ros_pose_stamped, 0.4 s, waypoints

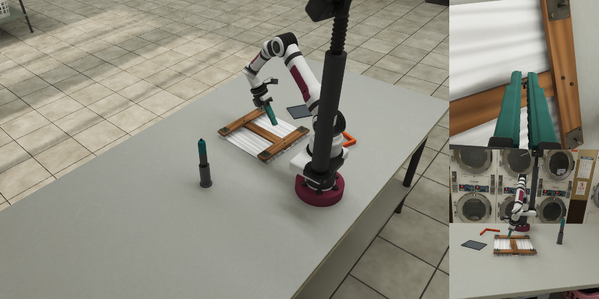R 329 -167 65, -44 -11 -89, -86 35 38, 6. Camera -442 906 975, 55 -55 -62, -73 -68 -5
pose: {position: {x: 0.3293, y: -0.1672, z: 0.0654}, orientation: {x: 0.564, y: -0.793, z: -0.085, w: 0.216}}
gripper: {position: 0.0061}

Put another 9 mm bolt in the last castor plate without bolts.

pose: {position: {x: 0.3057, y: -0.0774, z: 0.0694}, orientation: {x: 0.420, y: -0.834, z: 0.014, w: 0.357}}
gripper: {position: 0.0002}
